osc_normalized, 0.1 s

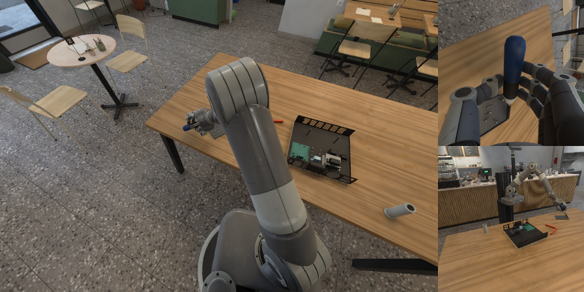R 596 429 72, 29 59 -75, 58 52 63, 25, tips 0 -24 176, 30 24 178, 0 25 177, -30 24 178. Base. Head 12 56. Camera 10 172 787, 55 12 -83, 21 -98 0

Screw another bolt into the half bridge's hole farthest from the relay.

[-0.024, -0.035, 0.022, 0.000, 0.000, 0.000, 0.86, 0.000, 0.000, 0.000, 0.000, 0.000, 0.000, 0.000, 0.000, 0.000, 0.000, 0.000, 0.000, 0.000, 0.000, 0.000, 0.000, 0.000]
